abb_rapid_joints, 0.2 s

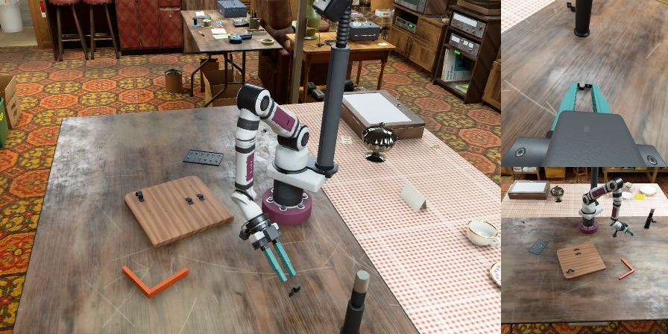R joints 4 44 136 89 59 163, 320 160 49, 24 73 -64, 95 -30 2, 23. Camera 1142 506 932, -74 -42 -52, -51 86 3
MoveAbsJ [4.0,44.1,135.9,88.7,58.9,163.3], vmax, fine, tool0;
g_MoveTo 23.1;

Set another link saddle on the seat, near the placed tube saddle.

MoveAbsJ [3.4,45.8,135.2,89.9,58.7,163.3], vmax, fine, tool0;
